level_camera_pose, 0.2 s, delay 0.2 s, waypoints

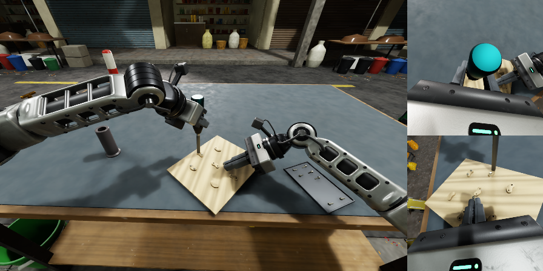R 76 356 318, -82 57 3, 4 0 100, 2. L -13 242 389, 43 70 56, 79 0 -61, 35. Base. Camera 378, 0 60 80, 100 0 0
R519589330418557503504500600002 L497560347543570556579500439035 B500500500

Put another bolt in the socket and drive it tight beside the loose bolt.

R519590330419558503504500600005 L497561347543571556579500439000
